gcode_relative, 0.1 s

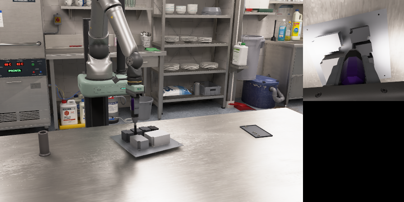R 480 80 151, 9 -2 -100, -99 -9 -9, 30. Base. Camera 1755 -285 595, -90 31 -29, 32 95 2

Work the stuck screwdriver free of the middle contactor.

G91 G1 X0.0 Y0.0 Z0.0 A0.0 B0.0 C0.0 S0.3
